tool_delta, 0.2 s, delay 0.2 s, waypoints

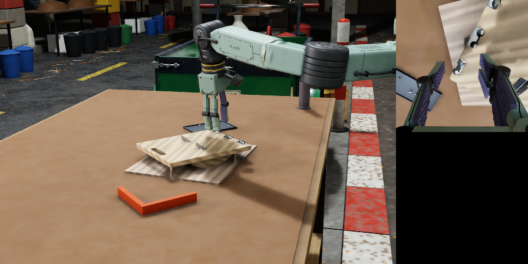R 50 401 1491, 8 99 13, -54 16 -83, 55. Base. Camera 483, -1 28 96, 100 2 0

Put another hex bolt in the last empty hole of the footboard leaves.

R501500499500500499503 B500500500
